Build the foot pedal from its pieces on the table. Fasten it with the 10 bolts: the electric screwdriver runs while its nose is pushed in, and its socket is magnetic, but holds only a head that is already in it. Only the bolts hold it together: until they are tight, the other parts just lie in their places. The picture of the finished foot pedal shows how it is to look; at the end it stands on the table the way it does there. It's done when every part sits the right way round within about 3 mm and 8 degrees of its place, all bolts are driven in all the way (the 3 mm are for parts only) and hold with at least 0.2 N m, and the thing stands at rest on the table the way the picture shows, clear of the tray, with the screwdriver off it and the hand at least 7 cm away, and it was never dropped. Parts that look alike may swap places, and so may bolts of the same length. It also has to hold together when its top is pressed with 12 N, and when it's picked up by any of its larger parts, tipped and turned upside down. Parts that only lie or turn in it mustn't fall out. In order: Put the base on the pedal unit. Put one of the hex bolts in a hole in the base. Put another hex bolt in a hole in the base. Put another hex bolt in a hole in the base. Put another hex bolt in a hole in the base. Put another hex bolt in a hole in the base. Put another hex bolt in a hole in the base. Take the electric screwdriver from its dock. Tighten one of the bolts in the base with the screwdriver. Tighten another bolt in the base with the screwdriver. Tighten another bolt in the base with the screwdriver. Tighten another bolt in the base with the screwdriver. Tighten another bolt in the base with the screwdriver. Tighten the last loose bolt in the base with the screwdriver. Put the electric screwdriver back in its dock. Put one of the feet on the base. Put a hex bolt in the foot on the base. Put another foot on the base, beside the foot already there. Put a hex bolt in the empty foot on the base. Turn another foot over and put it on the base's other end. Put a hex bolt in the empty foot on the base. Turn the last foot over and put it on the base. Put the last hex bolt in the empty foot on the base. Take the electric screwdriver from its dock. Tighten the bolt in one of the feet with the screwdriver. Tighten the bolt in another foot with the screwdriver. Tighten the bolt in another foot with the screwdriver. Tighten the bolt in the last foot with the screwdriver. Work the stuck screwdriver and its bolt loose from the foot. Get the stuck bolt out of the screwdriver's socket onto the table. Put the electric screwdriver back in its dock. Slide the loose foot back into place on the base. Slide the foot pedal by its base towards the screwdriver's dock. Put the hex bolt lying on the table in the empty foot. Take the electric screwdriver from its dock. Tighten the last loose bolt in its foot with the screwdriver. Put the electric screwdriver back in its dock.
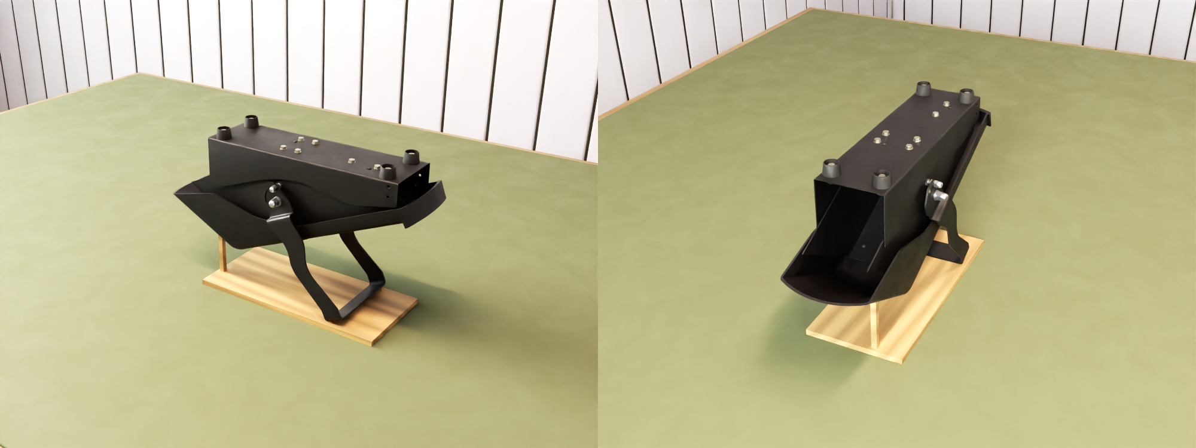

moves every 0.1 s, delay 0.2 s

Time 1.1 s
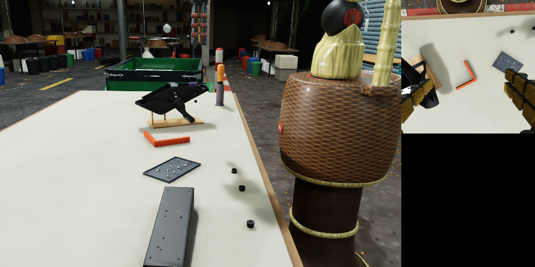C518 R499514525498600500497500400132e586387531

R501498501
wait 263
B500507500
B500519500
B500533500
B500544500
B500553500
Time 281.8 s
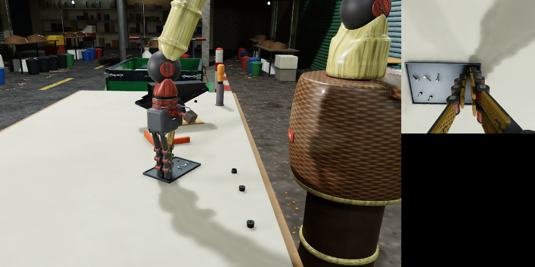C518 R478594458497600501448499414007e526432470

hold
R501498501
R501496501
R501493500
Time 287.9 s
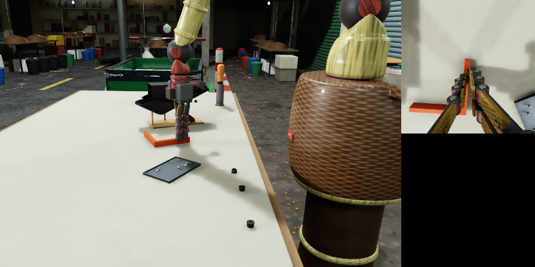C518 R482590527499600498552499415006e530426514

hold
hold
hold
hold
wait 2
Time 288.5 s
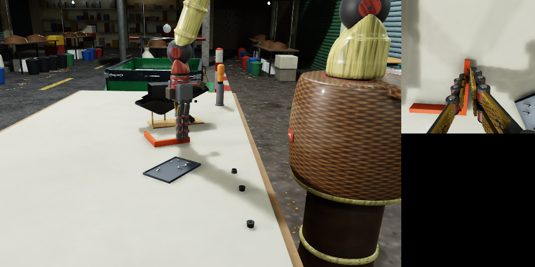C518 R482590527499600498552499414011e530426514

hold
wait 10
R501498500
R501496500
R501493500501499497505
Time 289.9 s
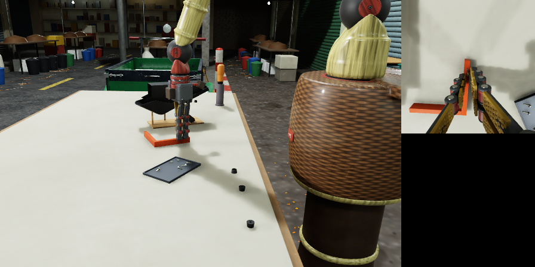C518 R482590527499600498552499414011e530426514

R502491500505499492500
R502492500508498487500
R503494500512498482500
R502495500514498479496
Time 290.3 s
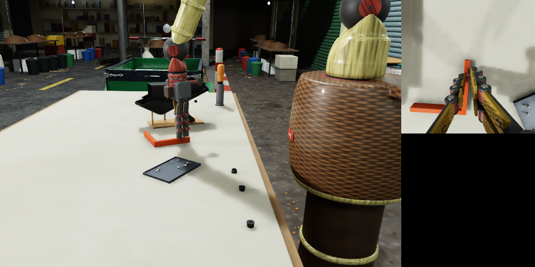C518 R482588527506600502552498415013e529426513

R502496501515498477500
R502496501516498476500
R502498500516498476506
R501499499516499477500
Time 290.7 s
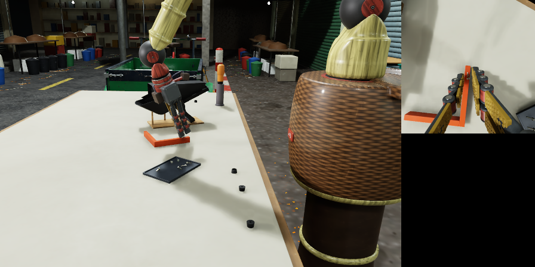C518 R483586527533592519554498416016e521434505

R500500499516499477500
R499501499516499477500
R499502499516499477500
R499503499516500477500
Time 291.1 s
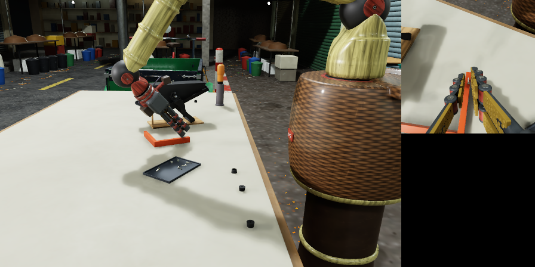C518 R482585527559571538555499416012e511453498

R500504499516500478500
R501505499514500479500
R502505500511499483500
R503504500508499488500
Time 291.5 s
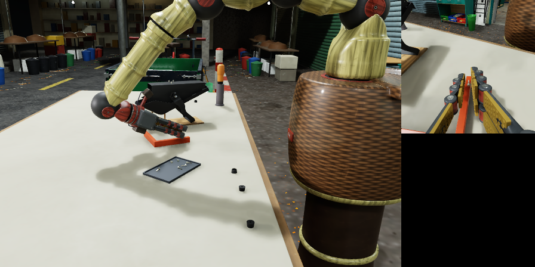C518 R481586526577541549554500416012e504481492

R503501501505500494500
R503500501
hold
hold
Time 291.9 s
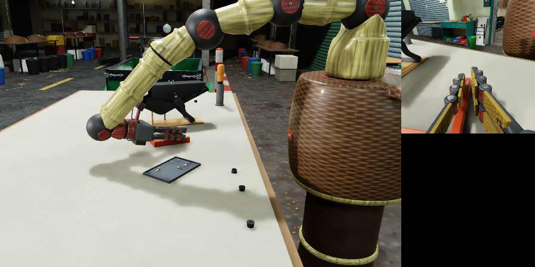C518 R481588526581525552554500416012e504501490

hold
hold
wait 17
R501501501
R501503501
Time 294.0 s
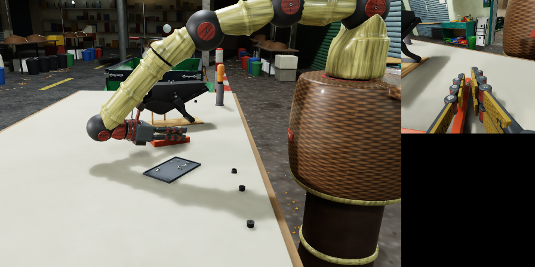C518 R481588526581525552554500416012e504502490

R501503501
R501501501
hold
R502499501
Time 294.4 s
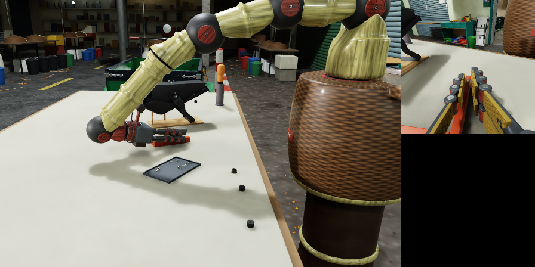C518 R481590526581525552554500416012e504504490

R502499501500499500488
hold
hold
hold
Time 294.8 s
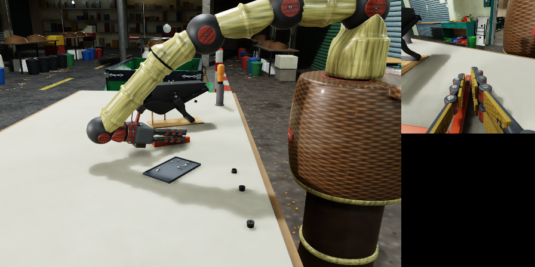C518 R481590526581525553555500416012e504504490

hold
hold
hold
hold
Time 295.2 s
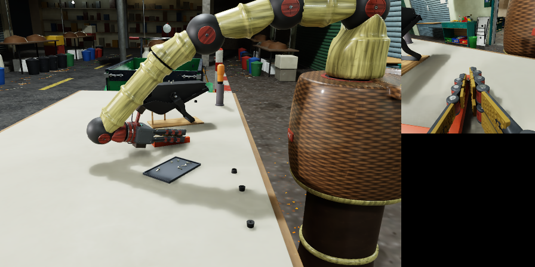C518 R481590526581525553555500416007e504504490

hold
hold
hold
hold
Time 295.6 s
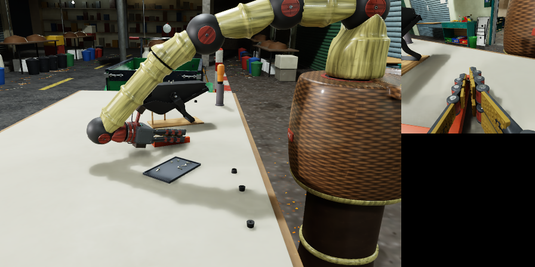C518 R481590526581525553555500416006e504504490

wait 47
R502492501
R501486502499500501500
R501477505496500505500
R501471508494500509500
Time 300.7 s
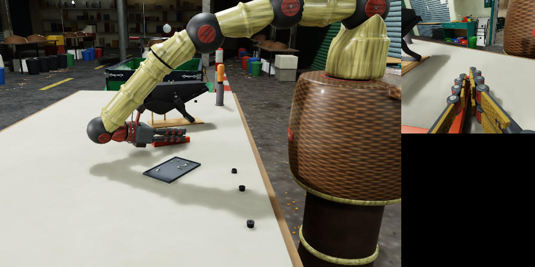C518 R481589526581524553555500416006e504503490

R500465512491500514500
R500463514488499517500e503417514
R500460516486499519500
R501459517485498520500
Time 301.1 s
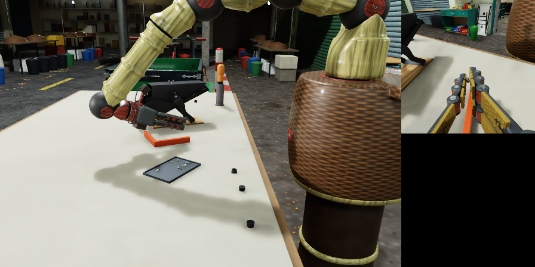C518 R481578529576540551556500417006e504482492

R502460520484498521500
R500457522484497521500
R499455523484496521500
R500456524484495520500
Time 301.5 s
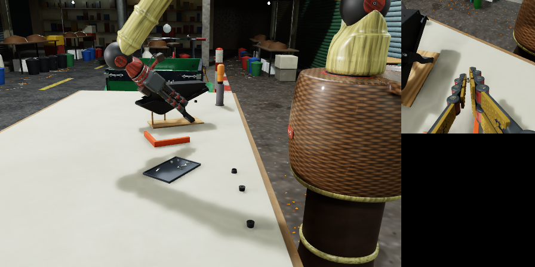C518 R482563536560568542559499419006e511444499

R500459527483494520500
R498463532483493519500
R497471540483491518500
R495480548483490516500
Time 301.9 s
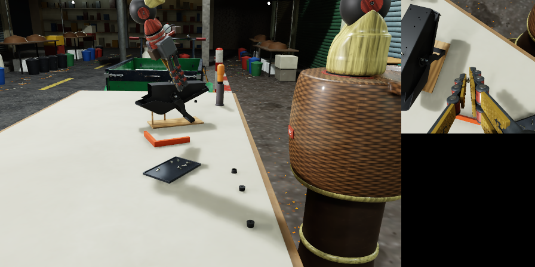C518 R481548546534590528565499424006e530415509

R494489554483489515500
R491496557485489513500
R491499556488488511500
R492501552490488508500
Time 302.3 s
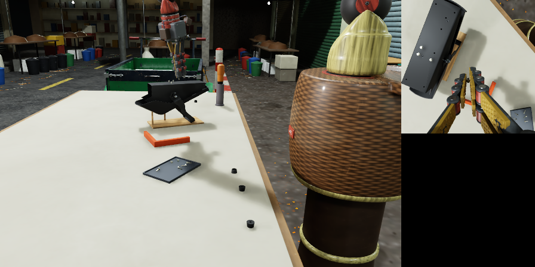C518 R478541565511599508575497434006e544404523

R494503540493490506500
R496507528496493503500
R498509515499496502500
R499509507500498501500
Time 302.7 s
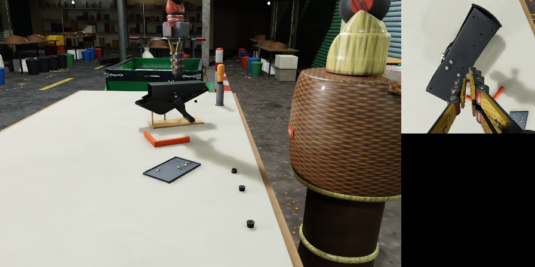C518 R475543584501600495584497446006e546408538

R501506501
hold
hold
hold
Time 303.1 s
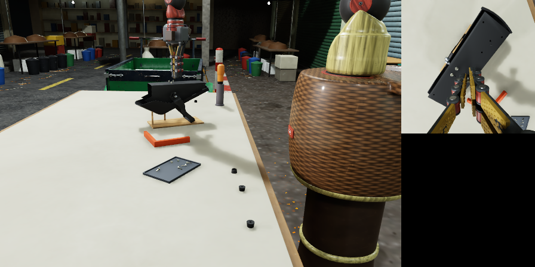C518 R474547587500600494586497449006e545412542

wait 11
R501499500
R502501500
R502504500
R502505500
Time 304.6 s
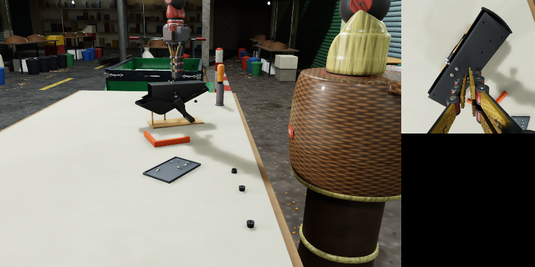C518 R474547587500600494586497449006e545412542

R502504500
R502502499
R501501498
R501500498
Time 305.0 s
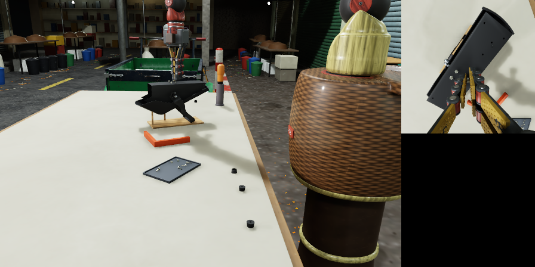C518 R474549588500600494586497449006e544413542

R501501498
R501502499
R501501499
R501500499
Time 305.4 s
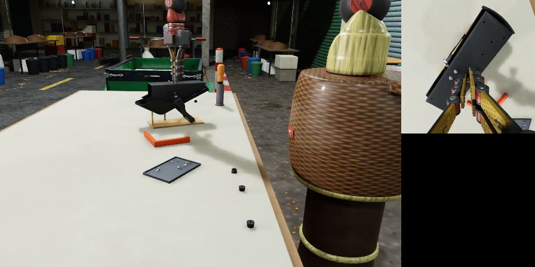C518 R474550588500600494586497449006e544413542

R501500499
R501500499
R500500499
R500500499
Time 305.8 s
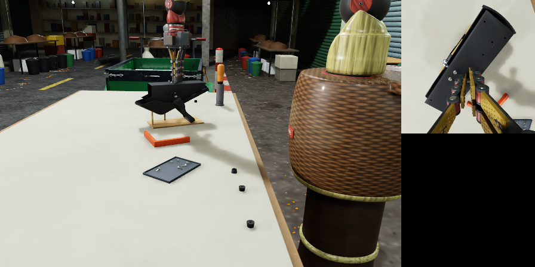C518 R474551588500600494586497449006e544414543

R501498499
hold
hold
hold
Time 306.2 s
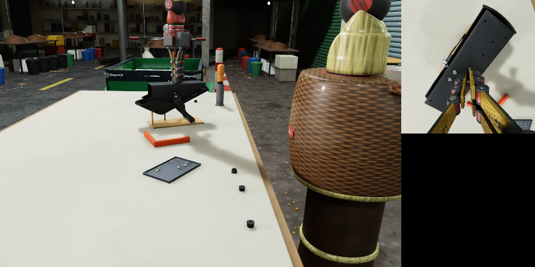C518 R474551588500600494586497449006e543414543

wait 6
R501499499
R501500499
R500501499
hold
hold
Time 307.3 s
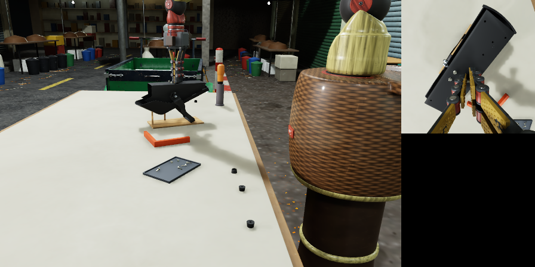C518 R474551588500600494586497449006e544414543

R501500499
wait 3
R501500500
hold
R501500499
hold
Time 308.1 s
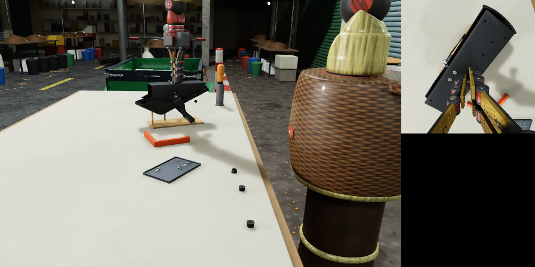C518 R474551588500600494586497449006e543414543

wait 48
R501499499
R501498499500500500514
R501498499500500500505
hold
hold
hold
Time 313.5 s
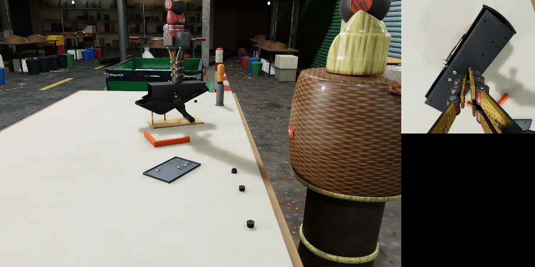C518 R474551588500600494586497449006e543414543

hold
hold
hold
hold
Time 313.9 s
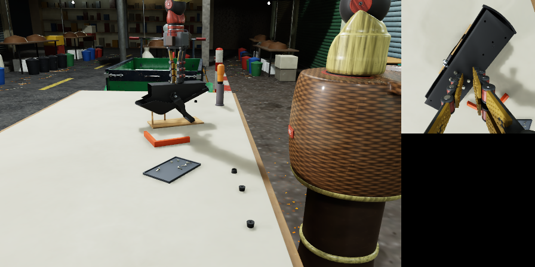C518 R474552588500600494586497449020e544414543

hold
hold
R501496499
R501493499
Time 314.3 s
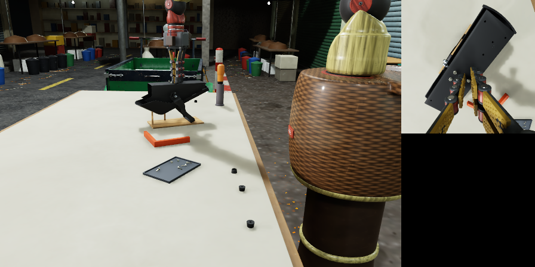C518 R474551588500600494586497449011e544414543

R501489498
R501487496500501500500
R501486489500504500500
R501486481500508500504
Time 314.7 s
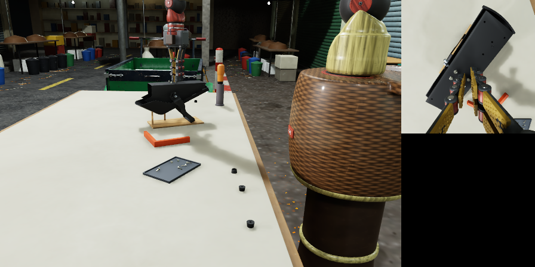C518 R474550588500600494586497449011e544413542

R501488467501514500500
R501491456501519500500
R501495447500522500500
R501497444500524500497
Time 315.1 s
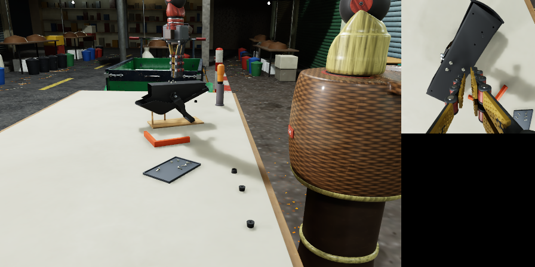C518 R474545581499600495580498440012e546409538

R501498443500525500500
R501498442500526500500
R502498443499526500500
R504500444499525499500
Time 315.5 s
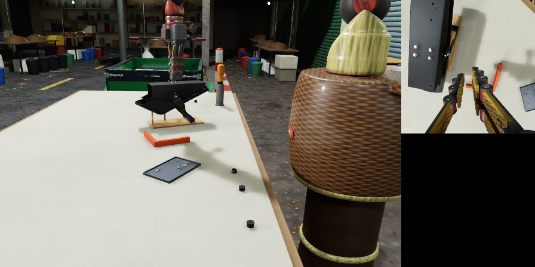C518 R475544560498600497556499417015e547403526

R504500445499525499500
R503499445500525500500
R503500445500526500500
R504502446499526500500
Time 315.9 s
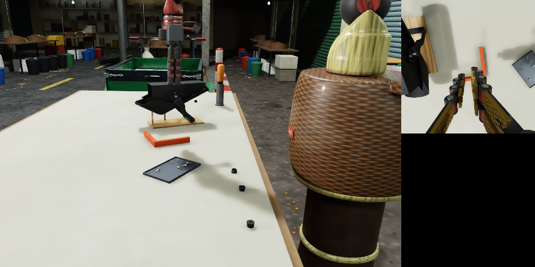C518 R476544538497600498524499403012e548399515

R504510449499526500500
R503519453499525500500
R503529457499525499500
R504535460499526500500
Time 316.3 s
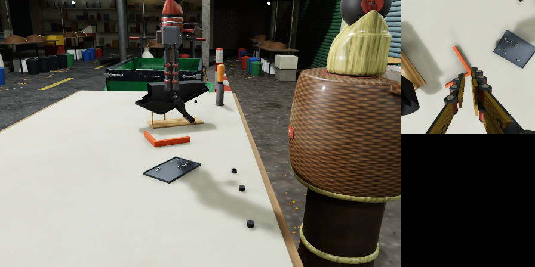C518 R478546516496600500489500401012e548398504

R506539462499526500500
R507539462499525500500
R508539461499525500500
R507539461499525500500
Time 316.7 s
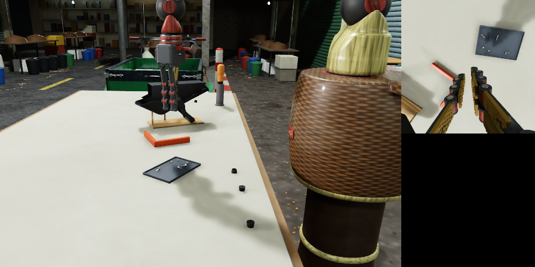C518 R479560498497600501455500411012e541405496

R507538464499523501500
R506535469499521501500
R505528477499516501500
R503521485499510500500
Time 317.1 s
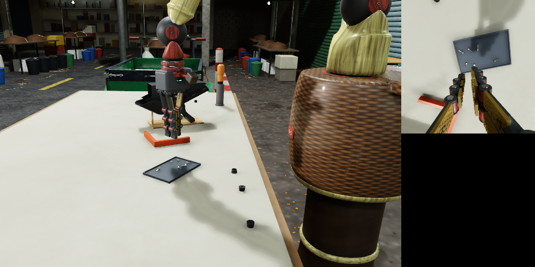C518 R482576482498600502428500431012e533415486

R500510493
R501503498499502500500
hold
hold
